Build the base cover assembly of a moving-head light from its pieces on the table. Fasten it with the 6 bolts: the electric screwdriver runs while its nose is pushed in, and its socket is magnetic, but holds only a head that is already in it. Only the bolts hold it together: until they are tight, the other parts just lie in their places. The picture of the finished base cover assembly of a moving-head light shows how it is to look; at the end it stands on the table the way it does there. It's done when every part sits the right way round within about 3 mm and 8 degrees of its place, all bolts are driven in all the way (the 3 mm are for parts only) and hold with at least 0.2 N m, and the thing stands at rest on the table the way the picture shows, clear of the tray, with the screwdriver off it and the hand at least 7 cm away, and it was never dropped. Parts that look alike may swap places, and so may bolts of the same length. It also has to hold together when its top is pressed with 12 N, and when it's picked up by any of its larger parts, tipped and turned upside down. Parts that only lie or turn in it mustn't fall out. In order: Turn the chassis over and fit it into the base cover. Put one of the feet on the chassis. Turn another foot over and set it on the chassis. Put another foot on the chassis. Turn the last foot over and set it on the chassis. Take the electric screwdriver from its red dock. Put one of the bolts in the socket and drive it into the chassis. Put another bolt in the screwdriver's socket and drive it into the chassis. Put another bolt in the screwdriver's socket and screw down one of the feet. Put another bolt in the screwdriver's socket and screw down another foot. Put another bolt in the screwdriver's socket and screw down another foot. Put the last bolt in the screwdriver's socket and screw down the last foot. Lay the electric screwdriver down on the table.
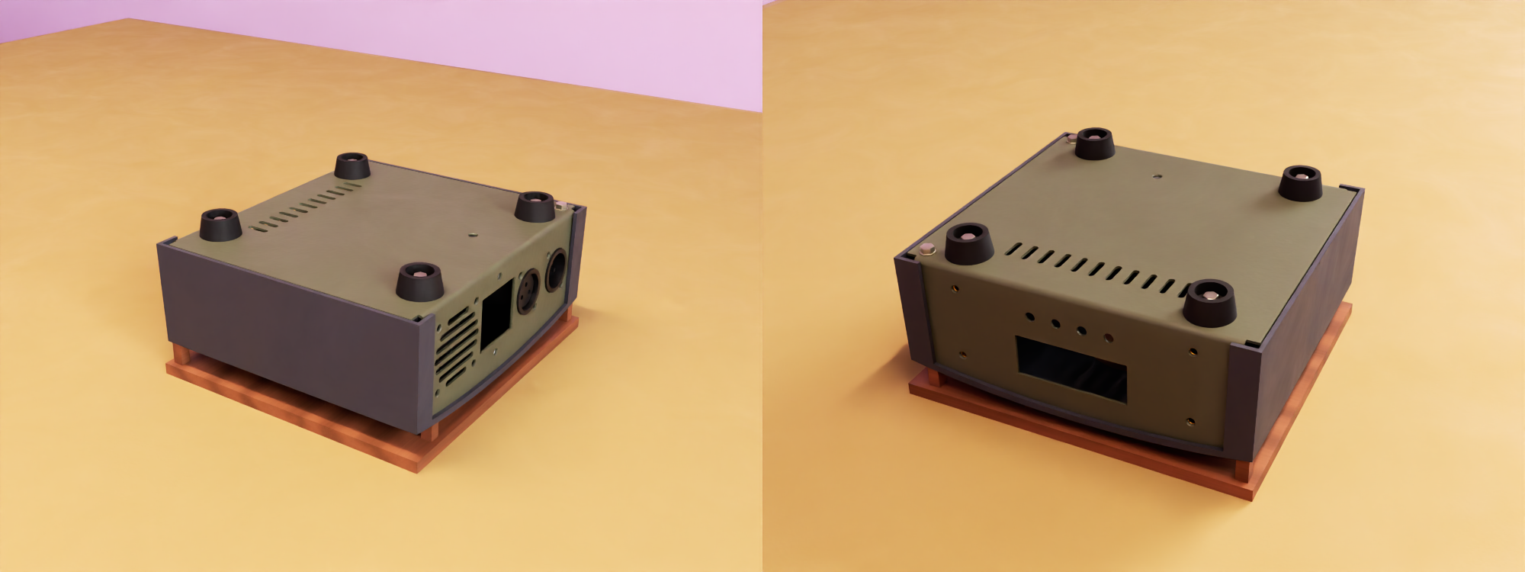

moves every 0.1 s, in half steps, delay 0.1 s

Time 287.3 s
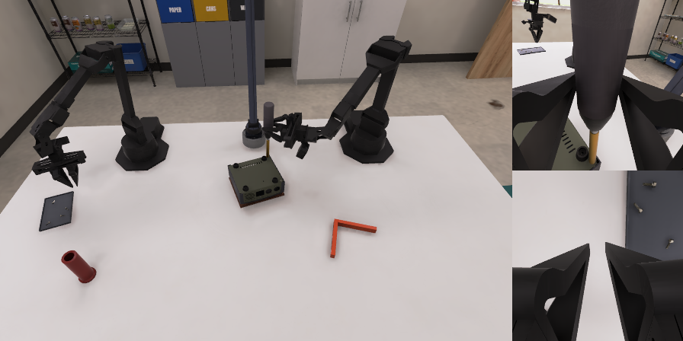C546 R340685410511599488403508475014 L506649445403510522522499597034

R372522480514538508500
R405526484510528506500
R436530489507518505500
R462532494
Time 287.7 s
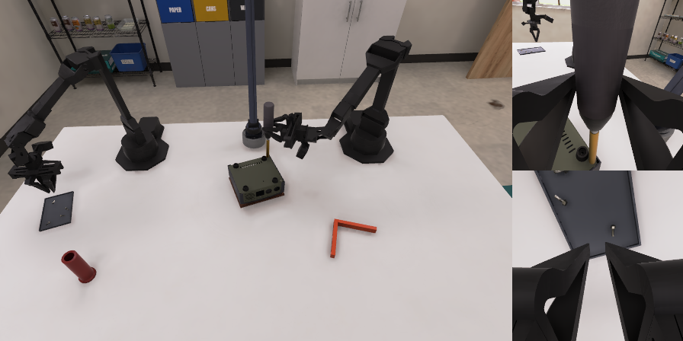C546 R320689408506600495400505497014 L506649445403510522522499597034

R478528494
R489522497
R496516500
R500512504
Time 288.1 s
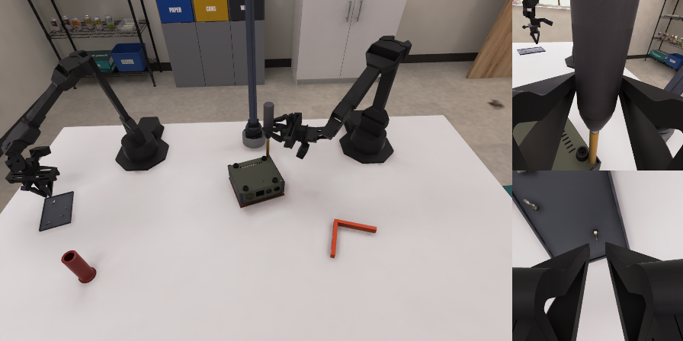C546 R316694407505600497400505501014 L506649445403510522522499597034

R500508504500502500500
hold
hold
hold
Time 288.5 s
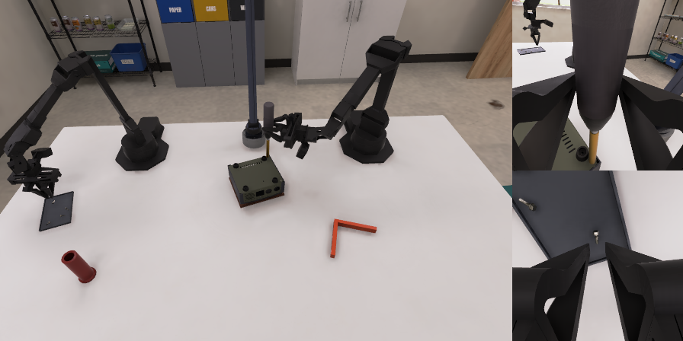C546 R317695408504600496400504501014 L506649445403510522522499597034

hold
L499504498
L501508497
L503510498
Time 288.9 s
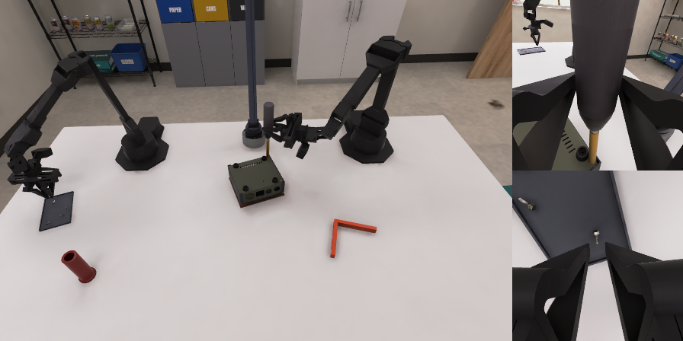C546 R317696408504600497400504501014 L506649445403510522522499597034

R497498499
hold
hold
hold
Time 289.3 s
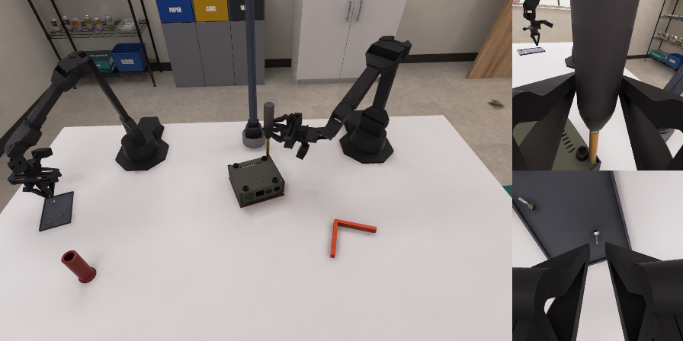C546 R317696408504600497400504501014 L506649445403510523523500597034

L501508497
hold
hold
hold
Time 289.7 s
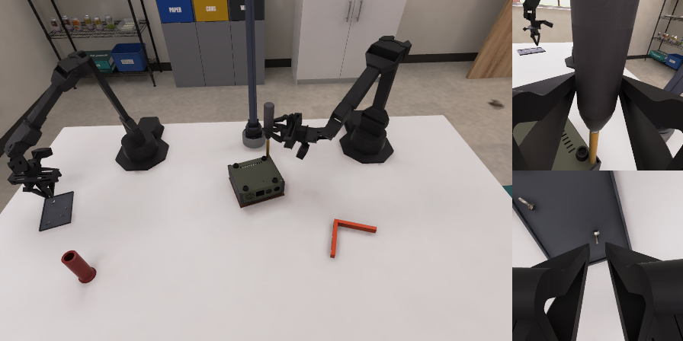C546 R317696408504600497400505501014 L506649445403510523523499597034

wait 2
R497500499
R497504499
R497510499500504500500
R497518499
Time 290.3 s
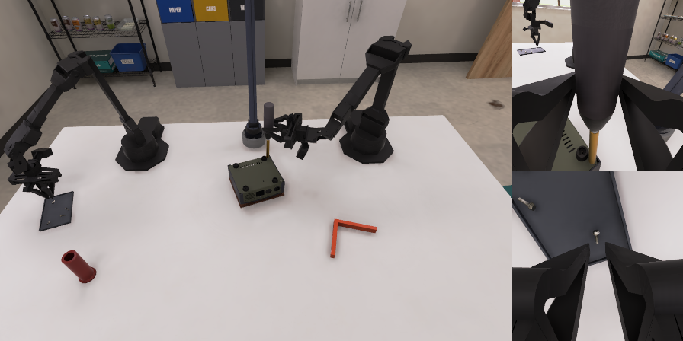C546 R317696408505600497400505501014 L506649445403510523523499597034

R500524500
R500526500
R501524502
R502520499
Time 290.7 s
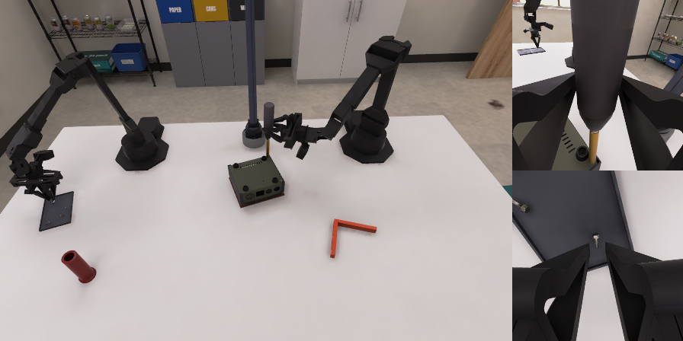C546 R317699408505600497400505502014 L506649445403510522523499597034

R502514499
hold
hold
hold
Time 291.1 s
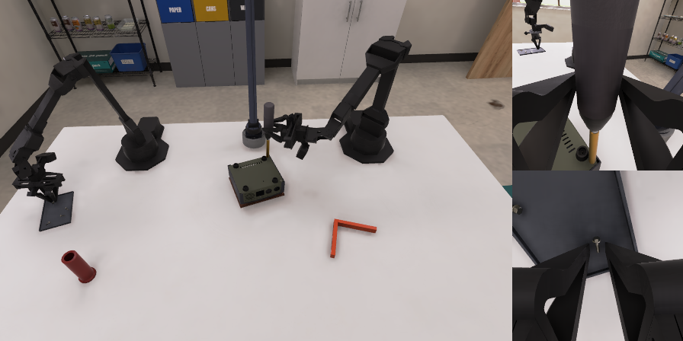C546 R317701408505600497400505502014 L506649445403510522523499597034

R499500498498500501497
hold
R502500499498500501497
hold
